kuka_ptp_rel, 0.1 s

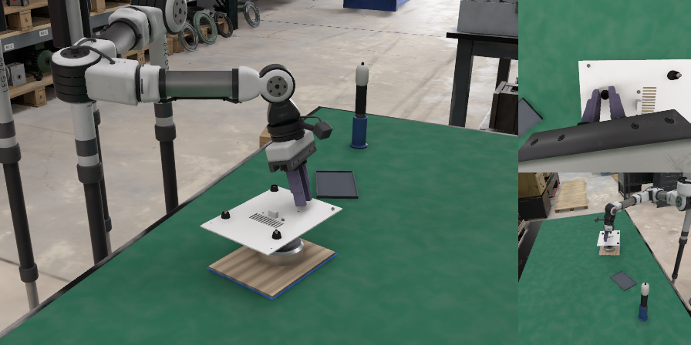R joints 85 81 -95 114 -108 76 31, 695 -201 122, 26 0 -97, 0 -100 0, 16. Torso joints 689. Base. Camera 1153 -1236 670, -43 81 -40, 88 47 -1

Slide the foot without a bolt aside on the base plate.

PTP_REL {A1 -0.08, A2 -0.03, A3 -0.06, A4 0.01, A5 -0.08, A6 -0.02, A7 0.11}
GRIP(10.7)
